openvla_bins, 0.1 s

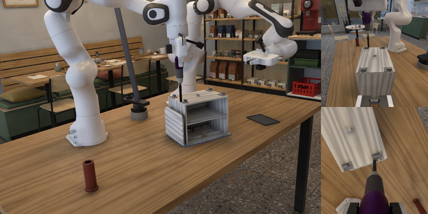R 81 -188 1310, 8 95 30, 12 29 -95, 36. L 440 -219 1513, -89 32 -32, -41 -25 88, 9. Camera 1343, -6 -95 -30

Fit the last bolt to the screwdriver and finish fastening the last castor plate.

128 128 128 128 128 128 85 128 128 128 128 128 128 31
